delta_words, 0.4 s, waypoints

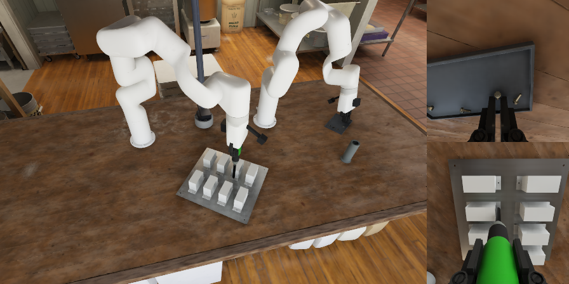R 88 661 617, 5 100 -2, -42 1 -91, 34. L 722 833 1004, 18 95 -27, 81 0 58, 5. Camera 1624, 0 71 70, 100 0 0

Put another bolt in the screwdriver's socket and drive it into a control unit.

R right 1 down 1 near 1 tipaway 0 close 34 L down 1 tipaway 0 open 2
